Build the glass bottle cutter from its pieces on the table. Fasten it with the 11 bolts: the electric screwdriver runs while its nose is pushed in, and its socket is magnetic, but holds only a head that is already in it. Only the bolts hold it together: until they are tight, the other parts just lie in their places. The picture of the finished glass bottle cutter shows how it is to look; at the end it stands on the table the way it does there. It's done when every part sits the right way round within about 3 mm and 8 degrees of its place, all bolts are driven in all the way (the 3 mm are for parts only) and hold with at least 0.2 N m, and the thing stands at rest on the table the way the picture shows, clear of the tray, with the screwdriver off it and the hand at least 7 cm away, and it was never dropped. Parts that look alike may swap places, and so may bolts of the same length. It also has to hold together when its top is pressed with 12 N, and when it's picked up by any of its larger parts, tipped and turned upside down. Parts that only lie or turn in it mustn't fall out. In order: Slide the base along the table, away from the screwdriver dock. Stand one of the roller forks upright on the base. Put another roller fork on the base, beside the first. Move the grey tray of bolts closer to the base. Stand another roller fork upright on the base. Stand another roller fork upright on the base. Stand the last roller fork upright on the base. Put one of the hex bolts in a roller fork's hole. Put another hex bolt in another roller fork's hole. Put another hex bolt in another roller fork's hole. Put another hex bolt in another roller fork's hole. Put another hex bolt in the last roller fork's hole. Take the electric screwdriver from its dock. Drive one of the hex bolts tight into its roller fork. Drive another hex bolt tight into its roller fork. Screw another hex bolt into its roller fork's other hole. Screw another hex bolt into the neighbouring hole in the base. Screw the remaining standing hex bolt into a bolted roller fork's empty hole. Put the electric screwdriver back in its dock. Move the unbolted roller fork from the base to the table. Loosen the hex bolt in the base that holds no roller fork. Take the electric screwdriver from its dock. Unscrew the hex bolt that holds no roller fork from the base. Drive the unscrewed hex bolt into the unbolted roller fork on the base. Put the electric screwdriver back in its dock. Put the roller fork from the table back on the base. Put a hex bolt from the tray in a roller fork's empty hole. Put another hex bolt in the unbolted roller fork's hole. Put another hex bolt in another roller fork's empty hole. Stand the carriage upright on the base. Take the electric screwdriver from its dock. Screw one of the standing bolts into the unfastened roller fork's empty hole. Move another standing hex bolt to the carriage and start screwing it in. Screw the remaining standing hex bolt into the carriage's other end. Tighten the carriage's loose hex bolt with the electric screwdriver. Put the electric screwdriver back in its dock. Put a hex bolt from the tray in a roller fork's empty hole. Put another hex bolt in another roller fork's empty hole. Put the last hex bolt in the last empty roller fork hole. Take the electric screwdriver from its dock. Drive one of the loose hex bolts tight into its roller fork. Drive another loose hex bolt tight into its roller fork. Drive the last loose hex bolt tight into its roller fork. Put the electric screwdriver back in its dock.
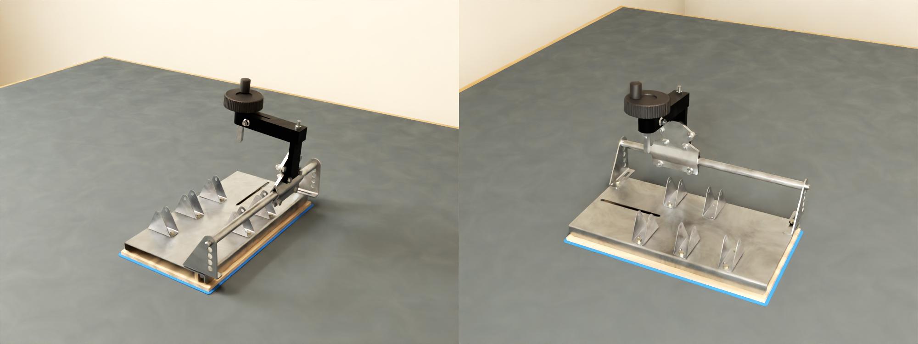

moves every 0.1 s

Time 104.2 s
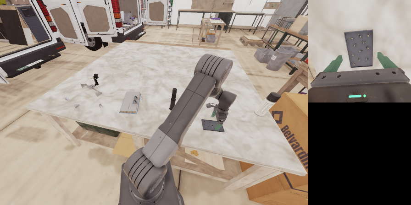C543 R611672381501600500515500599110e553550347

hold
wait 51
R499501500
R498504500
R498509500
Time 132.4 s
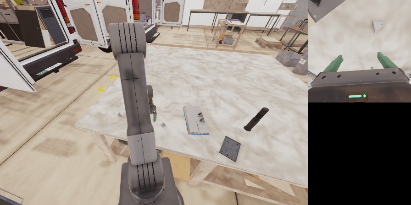C543 R493668389501600500422500562110e485528345

hold
hold
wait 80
R500499499
R499497499501501500500
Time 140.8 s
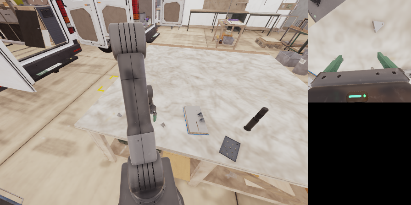C543 R493668389501600500422500562110e485528345

R498496499501503499460
R495495499503508497460
R491496499505513495460
R487499498506519493500
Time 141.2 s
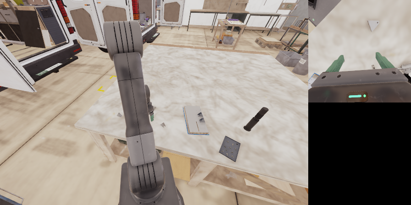C544 R488665387506600505431501573089e481525340

R486502497507523491460
R485503497507525490478
R484503497507526489500
R484503496506526488500
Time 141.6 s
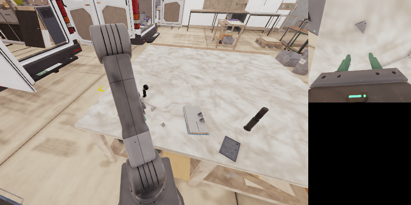C543 R483668388524597509463501593056e473529342

R484503495505526488500
R483503495503526487500
R483504494502526487500
R483503494501526487500
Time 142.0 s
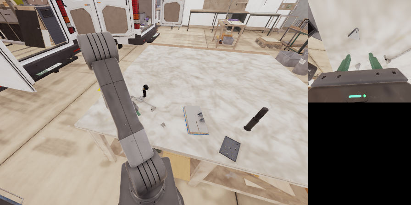C543 R476669386544590500500500600056e461534345

R484502493499526488500
R484503494498525488500
R485505494497522489500
R488507494498517492500
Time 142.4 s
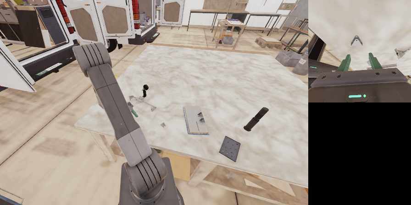C543 R469671384555581480534500594056e451544350

R492508496498512495500
R497507497
R500505499499502499500
R501502500
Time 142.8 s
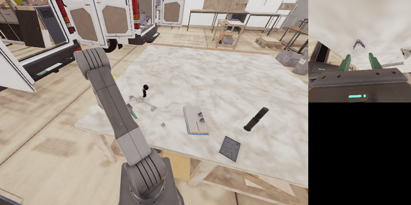C543 R468674383556578474542500591056e448549353

hold
hold
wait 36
R500501499
R500502498
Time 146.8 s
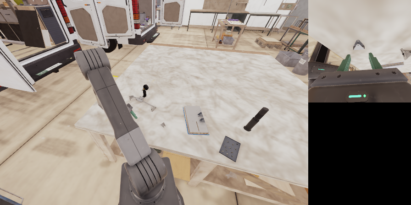C543 R468674383556578474542500591056e448549354

R501506498
R502510498
R501513499
R501513499501499500500
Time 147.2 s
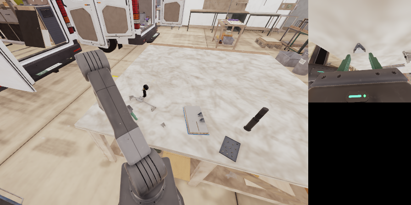C543 R468678383556578474542500591056e447552355

R501512499
R500509498
R500506498
R500504499
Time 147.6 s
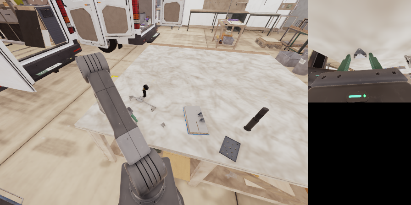C543 R468683382557578475541500591056e445555357

hold
hold
R501500499
hold
hold
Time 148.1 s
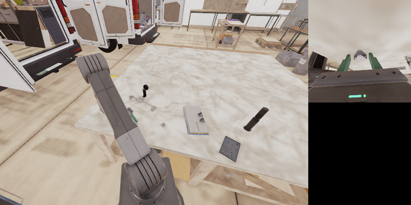C543 R468683382557578475541500591056e445555357

hold
R500499500500500501460
R500499500500500501460
R501499499500500500460
hold
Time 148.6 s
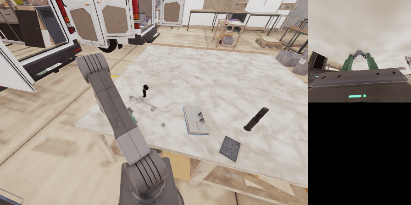C543 R467683382556579475541500591041e445555357

R501500499500500500490
R501500499500500500490
R501500499500500500490
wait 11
R501499500
R501498500
R501496500501500502500
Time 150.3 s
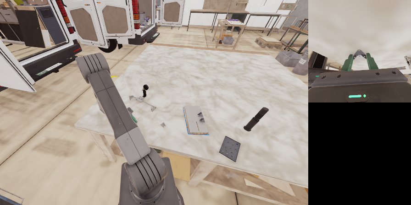C543 R468683382556579475541500591041e445555357

R501494499502500505500
R502494499504500509500
R502496498506500512500
R502496498507500514500
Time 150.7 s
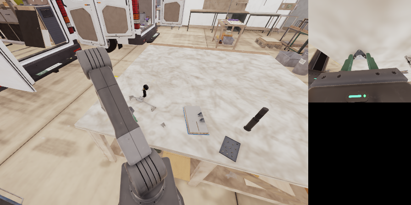C543 R468681382545587480541500591041e450549354

R502496499507500516500
R502497499508500517500
R501497499508500517500
R501497499507500517500
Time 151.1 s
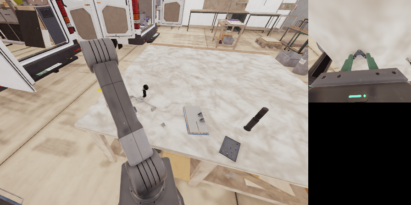C543 R468680382525596489541499591041e458540350

R502499499507500517500
R502500499507500516500
R501500499508500516500
R502500499508500517500
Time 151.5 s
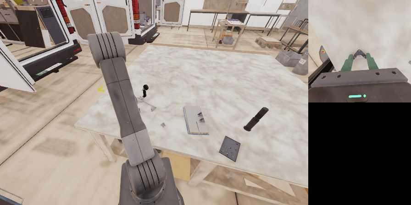C543 R468680382501600500541500591041e466535348

R503499499507500517500
R502499499507500516500
R501501499507500516500
R501502498507500517500
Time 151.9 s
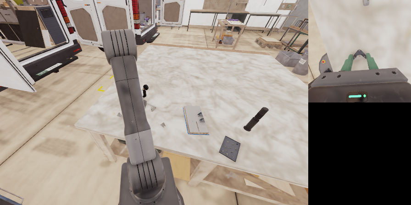C543 R469681382477597511541499591041e476534350

R501501499507500517500
R500501499507500517500
R499502499507499517500
R499503500507499515500
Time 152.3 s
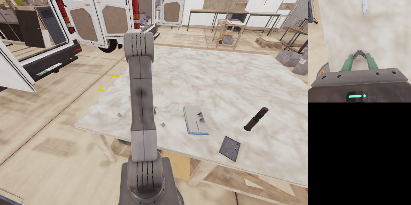C544 R468680379453586521541500591041e490535355

R500502500506500513500
R500502499504500509500
R500503498502500505500
hold
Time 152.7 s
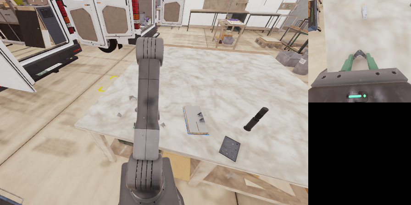C544 R468682379444579525541500591041e499540360

R500501499
R500501499
hold
hold
hold
